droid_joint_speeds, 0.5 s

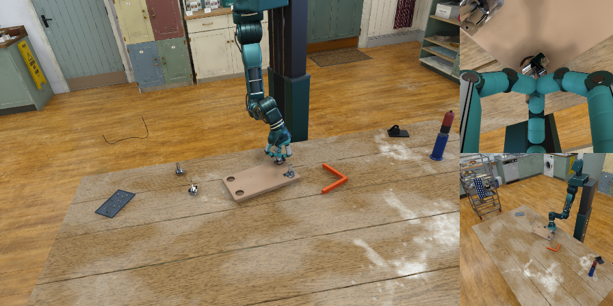R joints -73 9 116 22 -100 152, 143 336 69, -1 -16 -99, 36 -92 15, 1, tips 0 -9 136, 7 4 136, -8 5 136. Torso joints 647. Base. Camera 703 1308 870, -27 -78 -56, -91 40 -11

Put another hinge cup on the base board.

[-0.02, 0.04, -0.08, -0.05, 0.00, 0.05, 1.00, 0.000, 0.000, 0.000, 0.000, 0.000, 0.000, 0.000, 0.000, 0.000, 0.000, 0.000, 0.000, 0.000]
